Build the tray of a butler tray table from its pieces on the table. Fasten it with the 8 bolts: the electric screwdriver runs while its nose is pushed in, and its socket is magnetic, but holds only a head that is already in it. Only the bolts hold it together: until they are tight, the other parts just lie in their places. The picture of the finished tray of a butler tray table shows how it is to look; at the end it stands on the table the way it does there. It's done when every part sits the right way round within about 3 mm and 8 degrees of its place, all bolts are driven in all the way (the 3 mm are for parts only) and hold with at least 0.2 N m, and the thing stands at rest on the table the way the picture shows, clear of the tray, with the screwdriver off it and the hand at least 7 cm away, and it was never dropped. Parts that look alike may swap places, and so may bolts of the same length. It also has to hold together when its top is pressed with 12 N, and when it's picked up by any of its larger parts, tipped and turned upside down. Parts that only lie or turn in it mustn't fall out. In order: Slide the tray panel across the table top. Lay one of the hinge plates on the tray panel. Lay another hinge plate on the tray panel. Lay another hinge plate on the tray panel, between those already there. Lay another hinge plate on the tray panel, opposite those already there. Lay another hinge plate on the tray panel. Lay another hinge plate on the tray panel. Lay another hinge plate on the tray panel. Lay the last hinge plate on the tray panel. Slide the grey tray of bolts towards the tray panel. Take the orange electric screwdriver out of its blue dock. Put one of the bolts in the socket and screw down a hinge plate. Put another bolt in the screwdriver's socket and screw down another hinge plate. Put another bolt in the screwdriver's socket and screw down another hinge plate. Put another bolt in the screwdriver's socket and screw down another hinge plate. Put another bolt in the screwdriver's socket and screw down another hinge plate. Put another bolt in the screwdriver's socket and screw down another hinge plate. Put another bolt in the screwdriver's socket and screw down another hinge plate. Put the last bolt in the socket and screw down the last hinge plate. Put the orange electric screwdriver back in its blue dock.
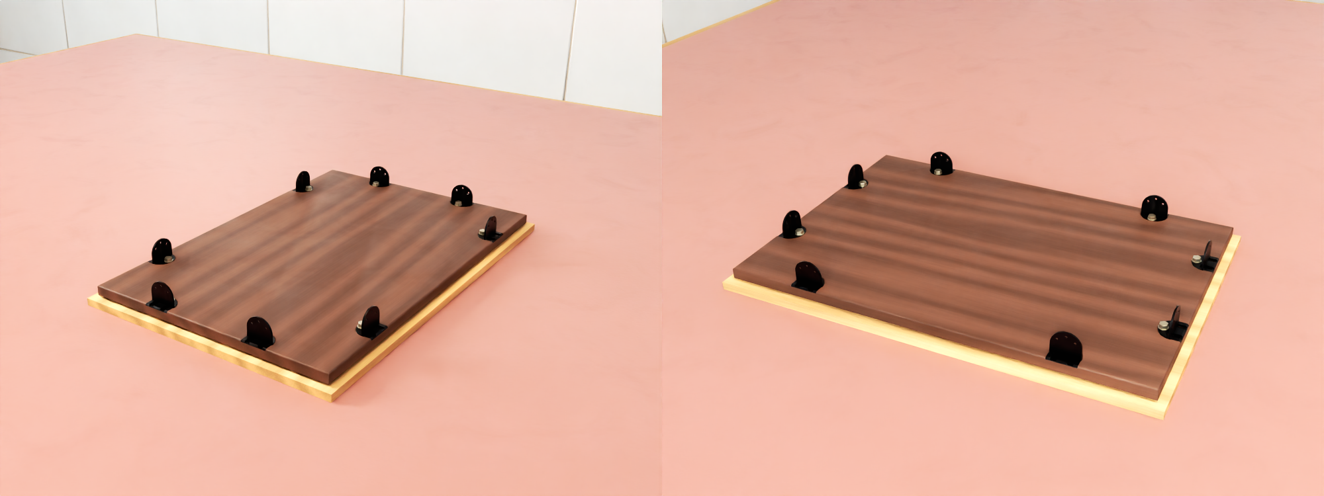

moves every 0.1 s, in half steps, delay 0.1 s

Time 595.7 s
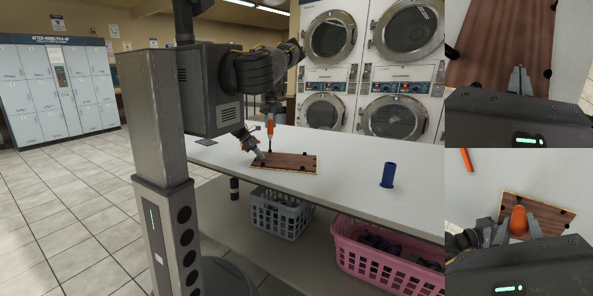C519 R562581567500600501599500515034e569491508 L549617540562575476464500407002e463536593

hold
hold
hold
hold
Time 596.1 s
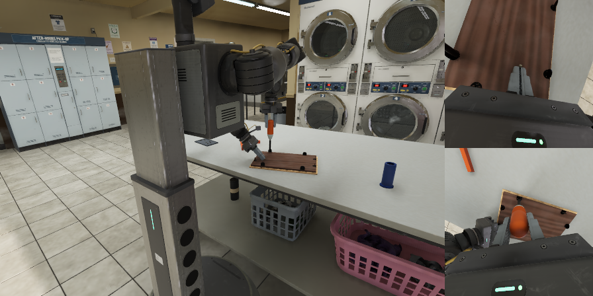C519 R562581567500600501599500515034e569491508 L549617540562575476464500407002e463536593

hold
hold
hold
hold
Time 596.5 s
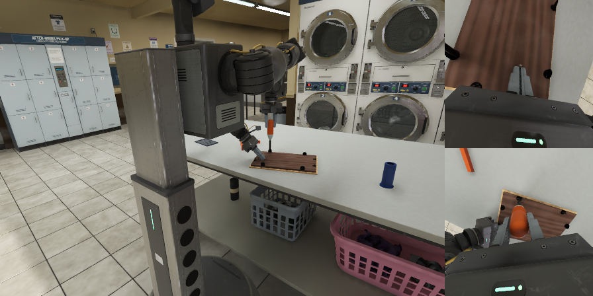C519 R562581567500600501599500515034e569491508 L549617540562575476464500407002e463536593

hold
hold
hold
hold
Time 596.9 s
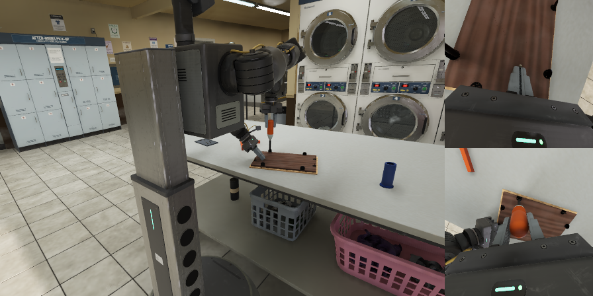C519 R562581567500600501599500515034e569491508 L549617540562575476464500407002e463536593

hold
hold
hold
hold
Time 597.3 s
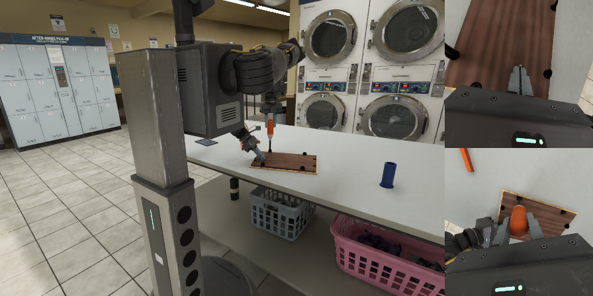C519 R562581567500600501599500515034e569491508 L549617540562575476464500407002e463536593

hold
hold
hold
hold
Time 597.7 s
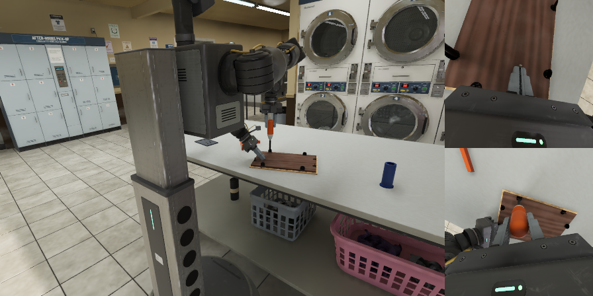C519 R562581567500600501599500515034e569491508 L549617540562575476464500407002e463536593

hold
hold
hold
hold
